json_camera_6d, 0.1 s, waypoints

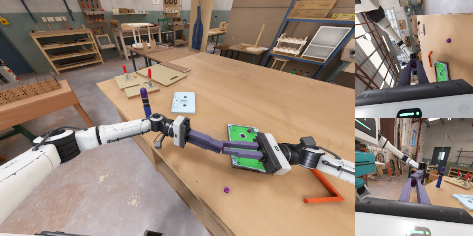R 165 101 406, -99 -8 9, 13 -68 72, 18. L 141 100 408, 89 31 -33, 0 73 68, 18. Base. Camera 515, 0 -73 -68
{"right": {"position": [0.165, 0.101, 0.406], "rotation": [-0.001, -0.730, -0.683, 0.125, -0.678, 0.725], "gripper": 0.018}, "left": {"position": [0.141, 0.100, 0.408], "rotation": [-0.460, 0.605, -0.650, -0.002, 0.732, 0.682], "gripper": 0.018}, "base": [0.000, 0.000, 0.000]}

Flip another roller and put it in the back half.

{"right": {"position": [0.165, 0.102, 0.406], "rotation": [-0.010, -0.735, -0.678, 0.131, -0.673, 0.728], "gripper": 0.013}, "left": {"position": [0.140, 0.100, 0.409], "rotation": [-0.463, 0.604, -0.649, -0.002, 0.732, 0.682], "gripper": 0.029}, "base": [0.000, 0.000, 0.000]}
